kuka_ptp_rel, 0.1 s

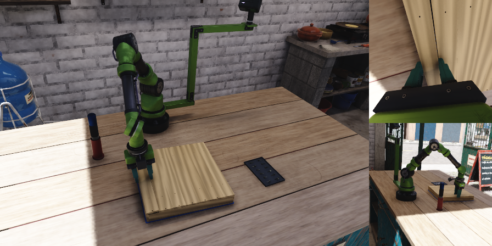R joints 46 35 29 102 -29 58 -22, 395 -153 54, 1 10 -99, 9 99 10, 40. Camera 1088 -319 751, -76 35 -55, 39 92 5

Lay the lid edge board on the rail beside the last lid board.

GRIP(1.4)
